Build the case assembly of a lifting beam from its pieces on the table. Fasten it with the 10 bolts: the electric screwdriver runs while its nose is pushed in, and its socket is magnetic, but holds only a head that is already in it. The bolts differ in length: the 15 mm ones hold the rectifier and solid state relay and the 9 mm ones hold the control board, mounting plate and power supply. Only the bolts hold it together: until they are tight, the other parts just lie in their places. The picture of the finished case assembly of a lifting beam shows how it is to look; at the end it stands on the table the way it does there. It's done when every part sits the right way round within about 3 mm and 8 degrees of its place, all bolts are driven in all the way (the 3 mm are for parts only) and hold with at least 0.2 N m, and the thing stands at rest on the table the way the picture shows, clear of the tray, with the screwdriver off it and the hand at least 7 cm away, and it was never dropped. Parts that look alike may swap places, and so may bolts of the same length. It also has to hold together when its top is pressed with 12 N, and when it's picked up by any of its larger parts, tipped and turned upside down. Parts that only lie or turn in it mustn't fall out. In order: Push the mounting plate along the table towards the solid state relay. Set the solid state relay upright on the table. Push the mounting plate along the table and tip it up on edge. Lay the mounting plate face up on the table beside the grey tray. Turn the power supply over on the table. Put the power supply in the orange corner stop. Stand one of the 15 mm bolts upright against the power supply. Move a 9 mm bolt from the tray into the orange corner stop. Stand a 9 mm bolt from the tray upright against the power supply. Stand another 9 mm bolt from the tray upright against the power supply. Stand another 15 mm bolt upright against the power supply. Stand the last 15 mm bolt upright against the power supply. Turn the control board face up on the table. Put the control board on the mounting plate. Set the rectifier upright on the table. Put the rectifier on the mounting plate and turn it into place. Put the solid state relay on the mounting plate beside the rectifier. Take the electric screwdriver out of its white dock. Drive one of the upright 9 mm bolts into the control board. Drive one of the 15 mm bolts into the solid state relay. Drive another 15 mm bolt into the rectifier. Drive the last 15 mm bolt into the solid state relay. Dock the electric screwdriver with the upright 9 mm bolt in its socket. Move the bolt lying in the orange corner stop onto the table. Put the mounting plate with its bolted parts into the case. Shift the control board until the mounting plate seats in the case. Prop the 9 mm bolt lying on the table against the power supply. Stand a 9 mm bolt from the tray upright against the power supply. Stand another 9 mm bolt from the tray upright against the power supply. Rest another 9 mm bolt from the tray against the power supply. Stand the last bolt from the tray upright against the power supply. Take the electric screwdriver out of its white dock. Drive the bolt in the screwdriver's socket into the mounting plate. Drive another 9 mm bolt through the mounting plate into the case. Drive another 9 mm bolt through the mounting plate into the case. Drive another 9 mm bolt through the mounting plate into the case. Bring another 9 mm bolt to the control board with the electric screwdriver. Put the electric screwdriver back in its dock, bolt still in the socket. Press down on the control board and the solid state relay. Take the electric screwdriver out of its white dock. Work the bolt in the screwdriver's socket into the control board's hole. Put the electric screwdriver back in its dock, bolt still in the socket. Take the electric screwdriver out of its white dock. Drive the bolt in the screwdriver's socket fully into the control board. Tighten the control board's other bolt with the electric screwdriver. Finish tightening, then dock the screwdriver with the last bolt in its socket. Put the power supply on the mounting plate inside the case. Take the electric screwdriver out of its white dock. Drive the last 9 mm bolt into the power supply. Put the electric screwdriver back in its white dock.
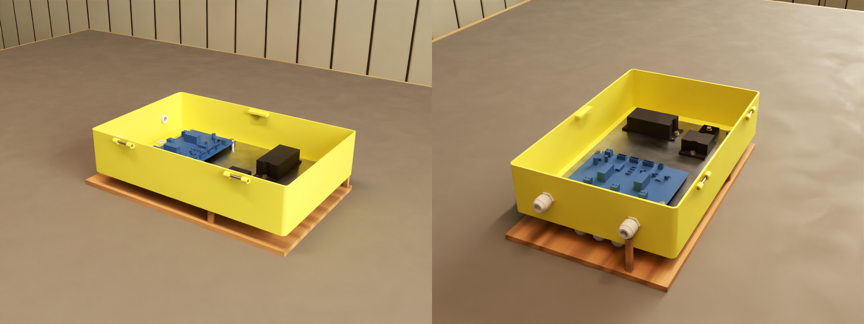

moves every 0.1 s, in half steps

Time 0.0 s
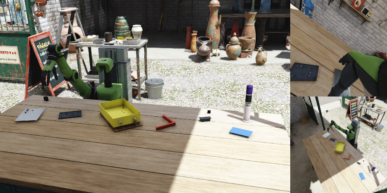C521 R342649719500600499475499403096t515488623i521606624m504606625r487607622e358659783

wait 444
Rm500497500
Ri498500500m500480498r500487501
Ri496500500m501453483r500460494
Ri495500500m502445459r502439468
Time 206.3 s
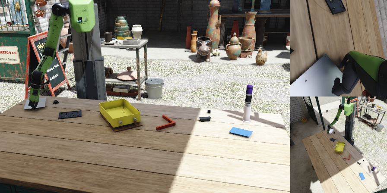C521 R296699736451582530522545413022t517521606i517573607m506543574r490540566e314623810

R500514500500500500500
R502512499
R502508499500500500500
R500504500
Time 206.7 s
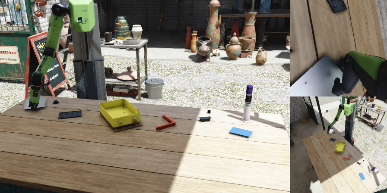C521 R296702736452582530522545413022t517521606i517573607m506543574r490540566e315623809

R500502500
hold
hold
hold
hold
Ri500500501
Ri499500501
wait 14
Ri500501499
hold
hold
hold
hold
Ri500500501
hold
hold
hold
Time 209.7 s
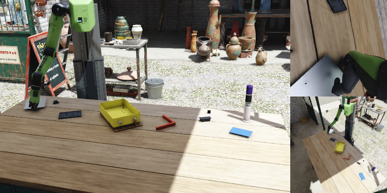C521 R296702736452582530522544413022t517521606i517573608m506543574r490540566e315623809

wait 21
Ri500501501
hold
hold
hold
hold
hold
hold
hold
hold
Ri500501500
hold
Ri500500499
hold
hold
hold
hold
Ri500501501
hold
hold
R499502503
R498502505
R497502508
R496502511
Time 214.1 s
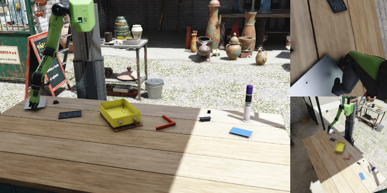C521 R296702737452582529522544413022t517521606i516574608m506543574r490540566e314623810

R496502511i500499500
R495502509
R497500508507500501500
R496498506514498502500i500498500
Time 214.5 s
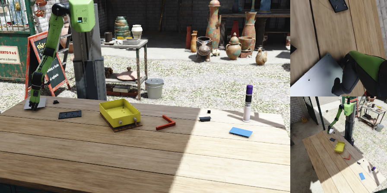C521 R296701738451582531522546414023t517521606i516574608m506543574r490540566e314624811

R497496504521498501500
R496496506522500500500
R496496506522500500500
R496496506522500500500i501496499
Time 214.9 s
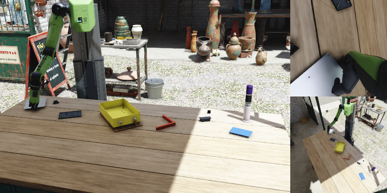C521 R296700738451576542523558422023t517521606i516574608m506543574r490540566e316621804

R496498506518500500500
hold
Ri501496499
hold
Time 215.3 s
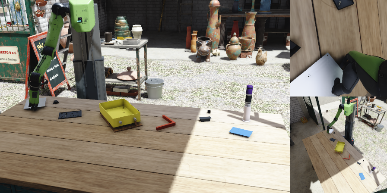C521 R296699738451574546523562425022t517521606i517573608m506543574r490540566e316619800

hold
Ri500496500
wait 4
Ri500498499
hold
hold
hold
Ri500498499
hold
hold
hold
Ri500499499
hold
hold
R499500503
hold
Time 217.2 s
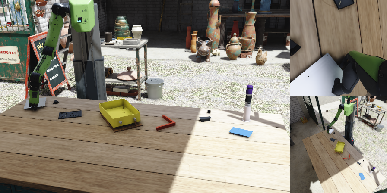C521 R296699739451574546523562425022t517521606i517572607m506543574r490540566e316619800

hold
hold
hold
hold
hold
hold
Ri500498500
hold
hold
hold
hold
hold
hold
hold
Ri500499500
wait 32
R498500501502498499500
hold
R500500500503500501500
R500498500
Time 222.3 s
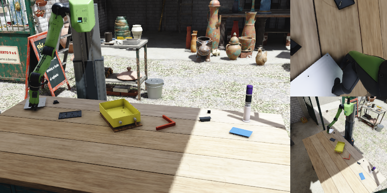C521 R296699739451573546523563426021t517521606i517572608m506543574r490540566e317619799

R500498500503500501500
hold
R499498503
R499496503
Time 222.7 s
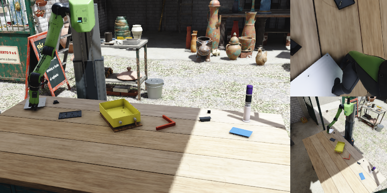C521 R296699739451573547523563426022t517521606i516573608m506543574r490540566e317619799

R499496503
R499496503
hold
R499498503
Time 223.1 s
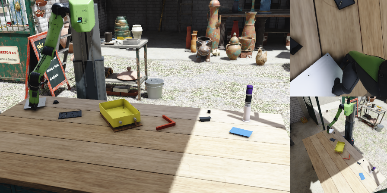C521 R295699739450573547523564426022t517521606i516574608m506543574r490540566e316619799

R499496503i501497499
hold
R502496504i501496498
R502496504i500499500
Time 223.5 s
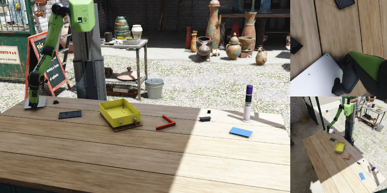C521 R295698740450573547523564426021t517521606i517571607m506543574r490540566e316619800

R501496502i500501500
R500496500
hold
R500498500500500500500
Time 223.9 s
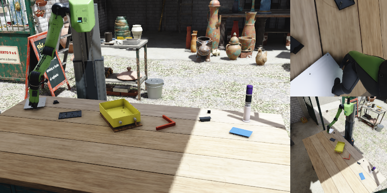C521 R295697740450573547523564426021t517521606i517572607m506543574r490540566e316620801

hold
hold
hold
hold
R500500500
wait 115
R500494500
R500488500
R502476499
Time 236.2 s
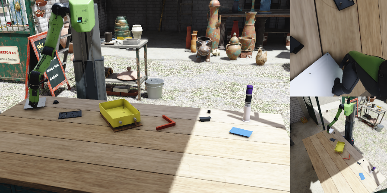C521 R295696740450572547523564426021t517521606i517572607m506543574r490540566e316620801

R507464497498502501500
R520458486493506499500
R535456475488508497500
R545464470481510493500
